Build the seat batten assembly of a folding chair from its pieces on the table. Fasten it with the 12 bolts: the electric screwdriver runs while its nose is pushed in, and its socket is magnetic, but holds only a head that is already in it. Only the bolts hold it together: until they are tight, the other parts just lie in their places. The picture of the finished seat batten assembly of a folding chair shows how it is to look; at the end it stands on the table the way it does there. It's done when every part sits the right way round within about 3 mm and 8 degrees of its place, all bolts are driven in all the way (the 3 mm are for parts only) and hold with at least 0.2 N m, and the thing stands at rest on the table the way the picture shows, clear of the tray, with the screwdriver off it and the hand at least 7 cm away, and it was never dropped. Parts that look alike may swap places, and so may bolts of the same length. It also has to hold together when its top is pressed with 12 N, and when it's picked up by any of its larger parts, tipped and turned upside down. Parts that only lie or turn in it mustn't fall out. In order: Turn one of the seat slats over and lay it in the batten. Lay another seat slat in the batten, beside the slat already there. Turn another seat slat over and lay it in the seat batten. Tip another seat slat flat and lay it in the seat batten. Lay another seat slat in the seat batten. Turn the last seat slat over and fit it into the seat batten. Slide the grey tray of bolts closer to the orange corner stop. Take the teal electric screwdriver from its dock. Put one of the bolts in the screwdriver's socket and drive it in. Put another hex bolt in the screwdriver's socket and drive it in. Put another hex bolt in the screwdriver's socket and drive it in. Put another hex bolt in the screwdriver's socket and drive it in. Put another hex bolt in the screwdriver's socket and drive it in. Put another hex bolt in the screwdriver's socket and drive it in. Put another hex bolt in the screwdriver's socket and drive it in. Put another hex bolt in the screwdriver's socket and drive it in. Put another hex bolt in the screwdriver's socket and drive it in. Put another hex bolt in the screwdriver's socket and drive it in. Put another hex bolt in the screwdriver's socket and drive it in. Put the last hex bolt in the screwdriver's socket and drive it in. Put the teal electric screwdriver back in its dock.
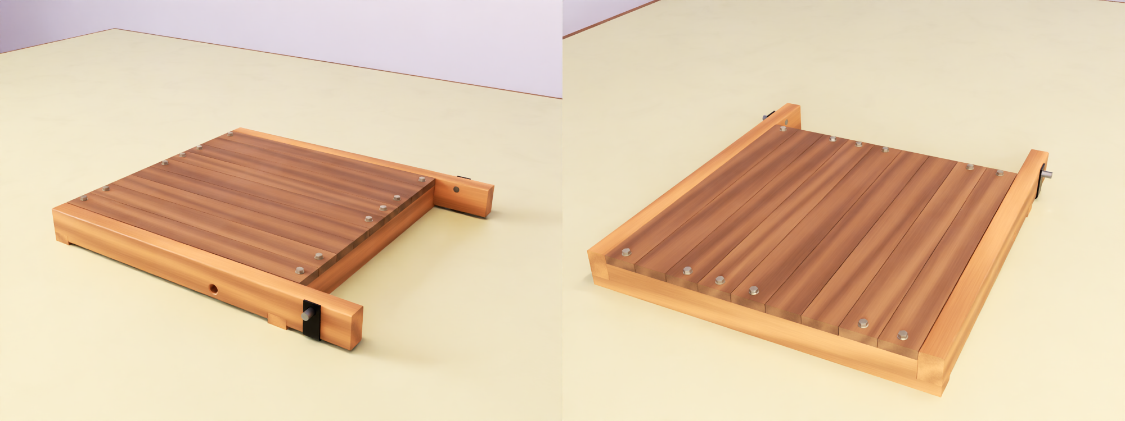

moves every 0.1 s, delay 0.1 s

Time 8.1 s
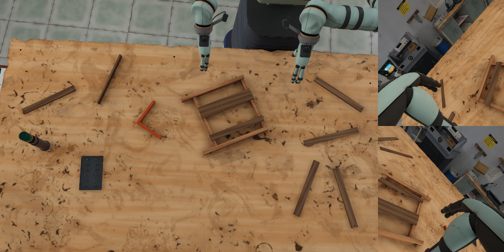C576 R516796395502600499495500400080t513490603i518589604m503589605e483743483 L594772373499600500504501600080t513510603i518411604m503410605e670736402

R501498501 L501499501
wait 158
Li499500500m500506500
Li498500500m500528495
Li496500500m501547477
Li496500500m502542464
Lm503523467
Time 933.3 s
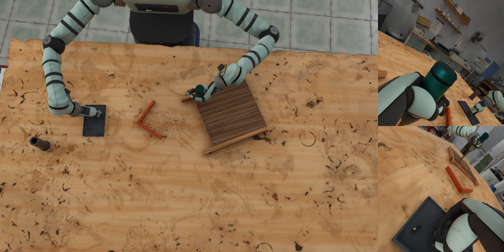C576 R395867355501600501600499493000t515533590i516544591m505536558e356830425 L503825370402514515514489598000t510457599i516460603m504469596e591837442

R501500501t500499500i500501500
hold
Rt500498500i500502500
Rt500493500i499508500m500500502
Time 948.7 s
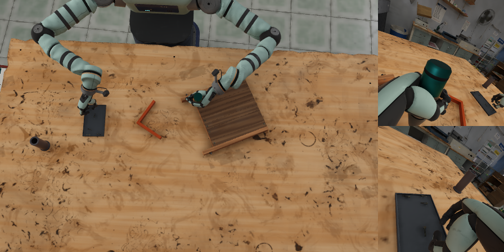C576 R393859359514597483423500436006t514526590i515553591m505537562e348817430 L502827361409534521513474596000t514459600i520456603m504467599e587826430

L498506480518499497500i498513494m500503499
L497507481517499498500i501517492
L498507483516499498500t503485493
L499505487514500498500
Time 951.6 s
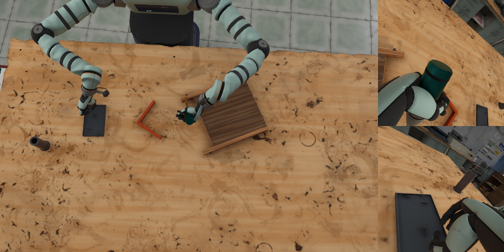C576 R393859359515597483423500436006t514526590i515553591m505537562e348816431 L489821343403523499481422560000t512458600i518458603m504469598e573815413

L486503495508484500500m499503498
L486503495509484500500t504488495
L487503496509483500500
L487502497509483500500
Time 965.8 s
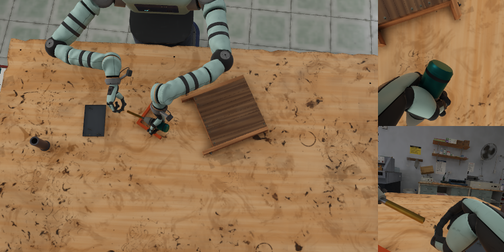C576 R431841353547568443446472421000t515533590i516543591m505537558e357832424 L463831328443543430465410473000t513459600i519461601m504470597e535805397

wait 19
Rt499501499
hold
Li496513492
R501497501
R504496500499500500500
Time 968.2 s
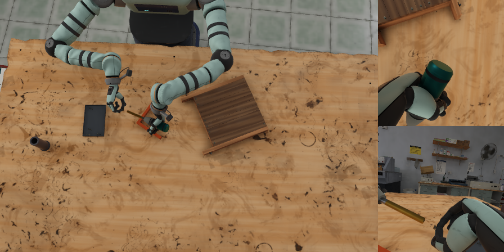C576 R431841353547568443446472421000t514533590i516543591m505537558e357832424 L463831328443543430465410473000t512459600i519461601m504470597e535805397

R508495500499500499500
R509494499499500498500
R507494498498499498500
R505495499
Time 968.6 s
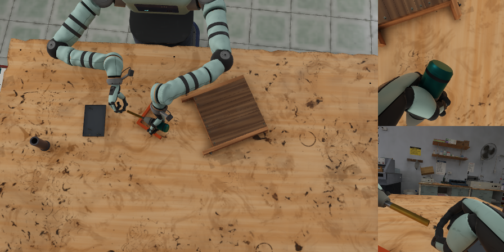C576 R434839352548566442445472421000t514533590i516543591m505537558e359833423 L463831328443543430465410473000t512459600i519461601m504470597e535805397

R504496500
hold
R502499500
R501500500
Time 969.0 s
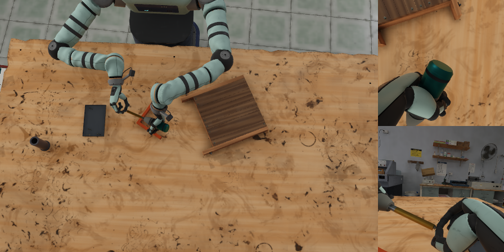C576 R436839352549565442446471421000t514533590i516543591m505537558e360834422 L463831328443543430465410473000t512459600i519461601m504470597e535805397

R501500500t501501500
hold
R501499501
R500499501
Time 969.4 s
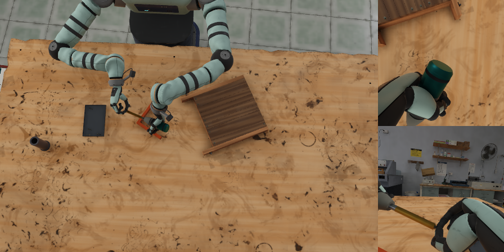C576 R436839351549565442446471421000t515533590i516543591m505537558e361834422 L463831328443543430465410473000t512459600i519461601m504470597e535805397

R500500501
hold
R501498501
R501497501501501502500
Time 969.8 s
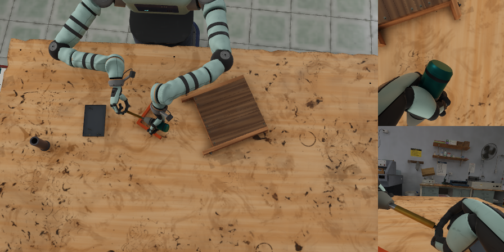C576 R436840351549565442446471421000t515533590i516543591m505537558e360834422 L463831328444543430465410473000t512459600i519461601m504470597e535805397

R501497501503502504500e505494493
R501496502504502506500
R501496502504502507500
R502496501505503507500
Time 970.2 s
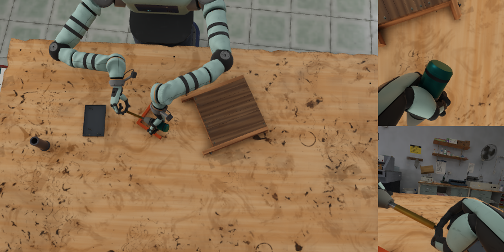C576 R436839351543571444446471421000t515533590i516543591m505537558e363831419 L463831328444543430465410473000t512459600i519461601m504470597e535805397

R502496501505503508500
R501496502504503508500
R501496502504503507500
R501496501505502507500
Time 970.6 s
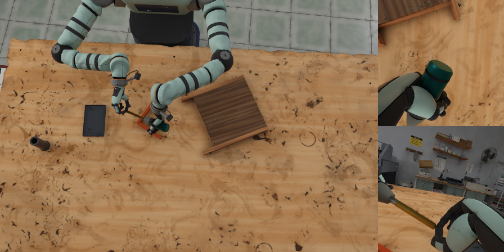C576 R435839352532579448445471422000t515533590i516543591m505537558e367829415 L463831328443543430465410473000t512459600i519461601m504470597e535805397

R502496502505502507500
R502497502504502506500
R502497501503502505500
hold
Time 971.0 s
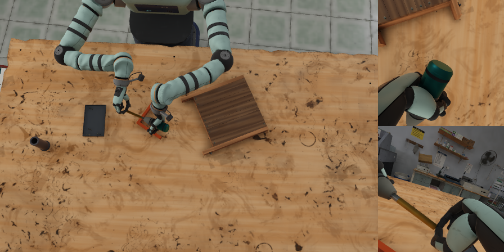C576 R436838352523585453446471421000t515533590i516543591m505537558e371827412 L463831328443543430465410473000t512459600i519461601m504470597e535805397

R501497502
R500497502
hold
R499499502497499496500
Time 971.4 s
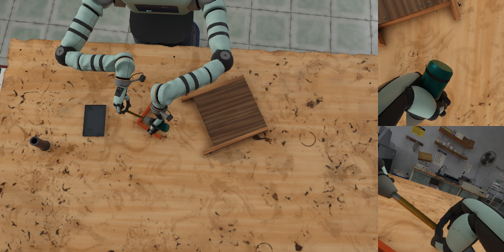C576 R436838352521586453446471421000t515533590i516543591m505537558e371827412 L463831328443543430465410473000t512459600i519461601m504470597e535805397

R497501503494497492500
R494503504494496490500
R491503505494497490500
R491502506495497492500
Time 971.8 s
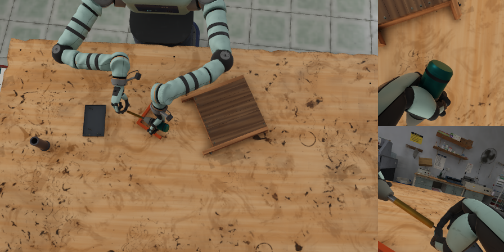C576 R433840353536577447445471421000t515532590i516543591m505537558e364831418 L463831328444543429465410473000t512459600i519461601m504470597e535805397

R492501506496498494500e484502514
R495500504497499497500i500498499
R499499503499499499500
hold
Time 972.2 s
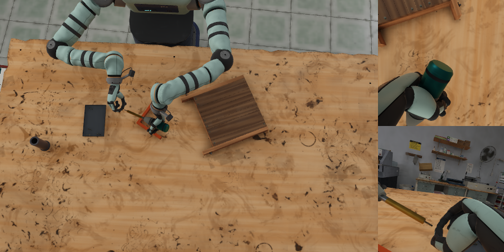C576 R431840354540573445446471421000t515533590i516542591m505537558e359831422 L463831328443543430465410473000t512459600i519461601m504470597e535805397

hold
hold
hold
hold
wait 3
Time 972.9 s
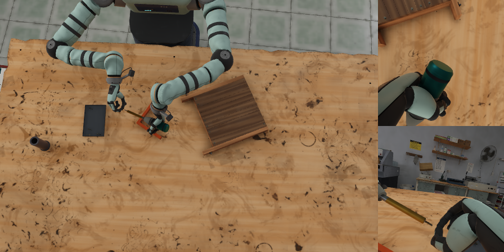C576 R431840354540573445446471421000t515533590i516542591m505537558e359831422 L463831328443543430465410473000t512459600i519461601m504470597e535805397

hold
hold
hold
hold
hold
Lt508488495
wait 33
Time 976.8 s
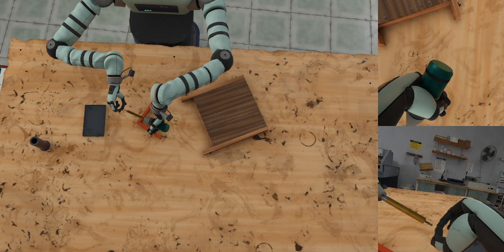C576 R431840354540573445446471421000t515533590i516542591m505537558e359831422 L463831328443543430465410473000t512459600i519461601m504470597e535805397

hold
hold
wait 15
Lt509488494m499504497
R500498501 L502497501
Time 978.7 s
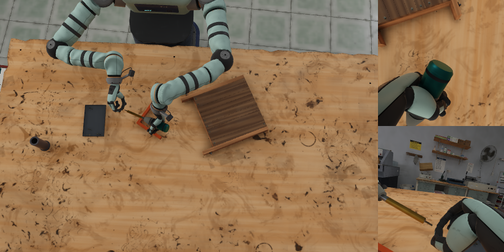C576 R431840354540573445446471421000t515533590i516542591m505537558e359831422 L463831328443543430465410473000t512459600i519461601m504470597e535805397

R493501505 L510495497
R484504510 L518492493
R481504511 L514493496
R483503510
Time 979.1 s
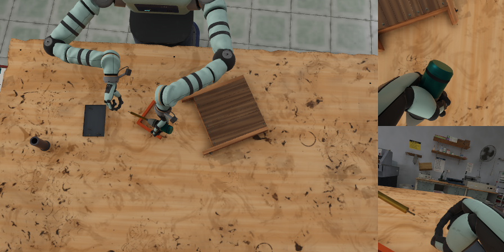C576 R426842357540573445446471421000t515533590i516542591m505537558e354830427 L468829326443543430465410473000t512459600i519461601m504470596e537804397

R490502507 L501498501
hold
R500498501 Lm500503498
hold
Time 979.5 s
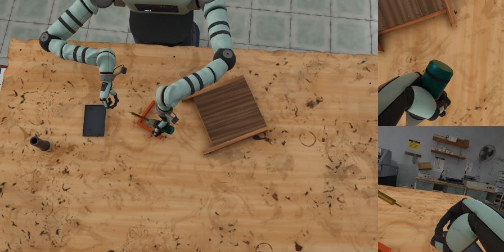C576 R423843358540573445446471421000t515533590i516542591m505537558e351830430 L469829325443543430465410473000t512459600i519461601m504470596e537804397

Lt508488495
hold
B496505500
B489516500
B481527500
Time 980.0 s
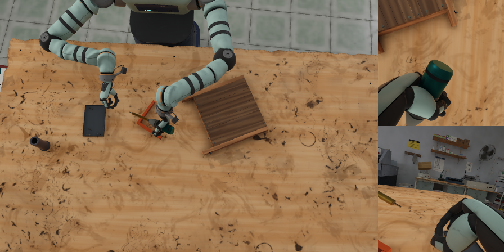C576 R425844360541573446445472421000t515533590i516542591m505537558e354830432 L470830327444544430465411473000t512459600i519461601m504470596e541804399

B473536500
B468542500
B466546500
B466547501
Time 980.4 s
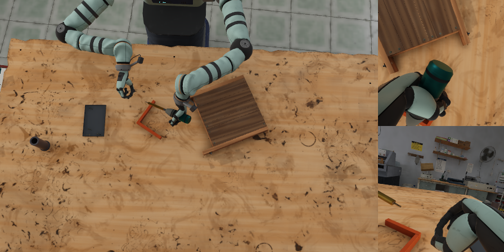C576 R445842373540573445446471421000t515533590i516542591m505537558e373830444 L490828341443543429465410473000t512459600i519461601m504470596e559804412

Lt509488494 B468544501
B472538500
B478529500
B486519500
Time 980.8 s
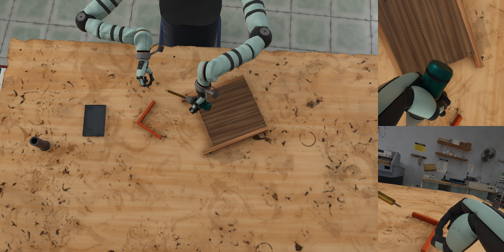C576 R463842385540573445446471421000t515533590i516542591m505537558e390830456 L509829352443543429466410473000t512458600i519461601m504470596e576804424

B494508500
hold
hold
hold
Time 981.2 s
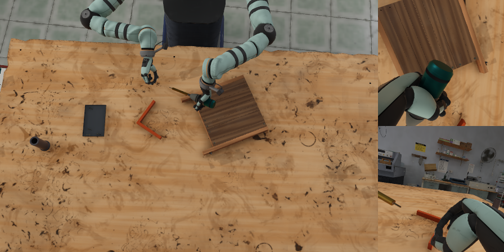C576 R464843385540573445446471421000t515533590i516542591m505537558e393830458 L509830353444543430465410473000t512459600i519461601m504470596e578805425

hold
hold
hold
hold
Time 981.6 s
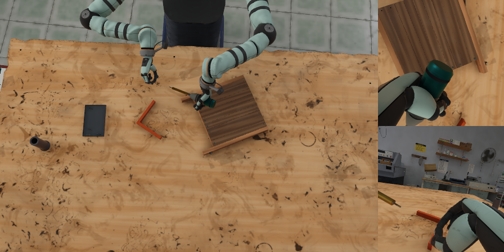C576 R464843386540573445446471421000t515533590i516542591m505537558e392830458 L510829353444543429465410473000t512459600i519461601m504470596e579804425

hold
hold
hold
hold
hold
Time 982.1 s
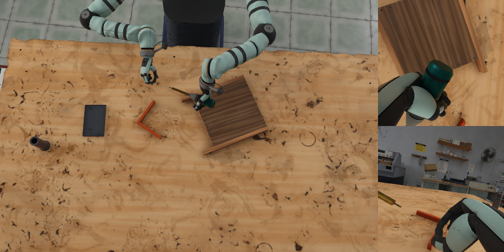C576 R464843386540573445446471421000t515533590i516542591m505537558e392830457 L510829353444543430465410473000t512459600i519461601m504470596e578804425

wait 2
L502497502500501500500
L504497503498503500500
L508497505496507500500
L512496506495510500500
L516496507494513500500
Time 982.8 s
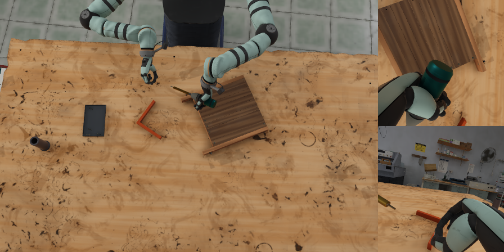C576 R464843386540573445446471421000t515533590i516542591m505537558e392830458 L512829354438540432463409480000t512459600i519461601m504470596e584806426

L518495508493515500500
L519495508492516501500
L519495508492517501500
L518495507492517500500
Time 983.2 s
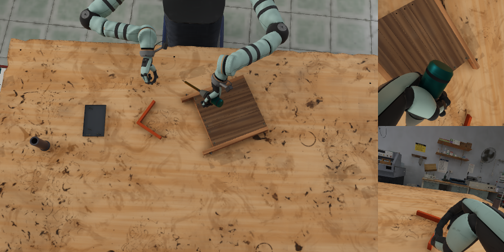C576 R464843386540573445446471421000t515533590i516542591m505537558e392830458 L519827357424532444462408500000t512458600i519461601m504470596e597809431

L518495506492516500500
L518495507491516500500
L518494508491517500500
L519494508492517500500
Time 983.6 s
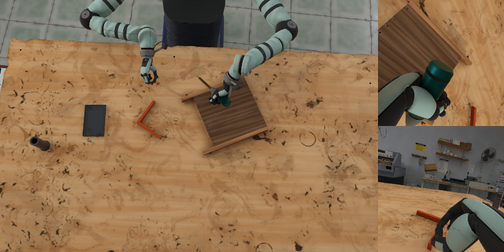C576 R464843386540573445446471421000t515533590i516542591m505537558e392830458 L527826360412526461464409522000t512458600i519461601m504470596e607812436

L519495508492516500500
L518495507492516501500
L518495507492517501500
L517495507491517500500
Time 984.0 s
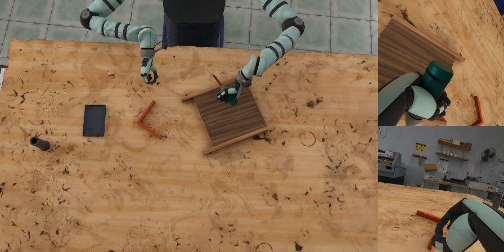C576 R464843386540573445446471421000t515533590i516542591m505537558e392830458 L535824364404521481473413541000t512458600i519461601m504470596e613814441

L517494507491516500500
L517494507492516500500
L517495507492517500500
L517495507491517500500m500503499
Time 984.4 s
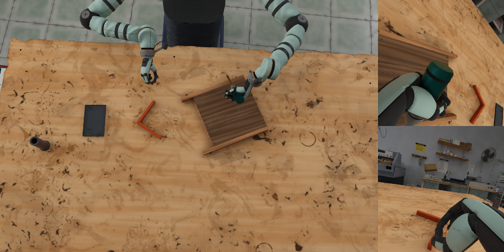C576 R464843386540573445446471421000t515533590i516542591m505537558e392830457 L542823367402519503486419557000t512458600i519461601m504470596e617816443

L516495507491517500500
L514497507492515500500
L512500507493513500500m499503498
L509504505494511499500m499503497
